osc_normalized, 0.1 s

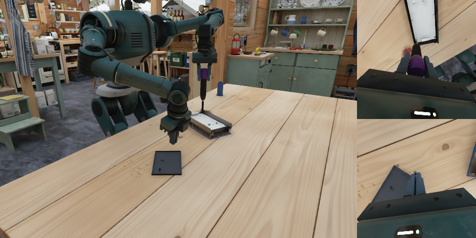R 482 -274 47, -27 20 -94, 14 97 17, 2. L 410 81 209, 0 0 -100, -79 -61 0, 35. Base. Camera 939 -918 436, -52 77 -36, 83 56 0

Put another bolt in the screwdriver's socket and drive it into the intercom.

[-0.044, 0.058, 0.010, 0.057, 0.123, -0.115, 1.00, 0.002, -0.003, -0.008, 0.000, 0.000, 0.000, 1.00, 0.000, 0.000, 0.000]
